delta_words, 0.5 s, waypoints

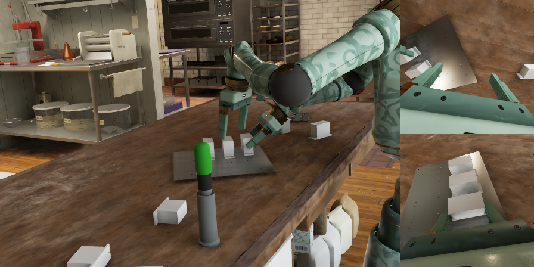R 133 429 1513, -78 63 -4, -6 0 100, 66. L 69 323 1277, -14 99 9, -52 0 -85, 110. Base. Camera 476, -2 25 97, 100 7 0

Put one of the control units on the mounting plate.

R down 4 away 1 close 10 L up 1 B500500500
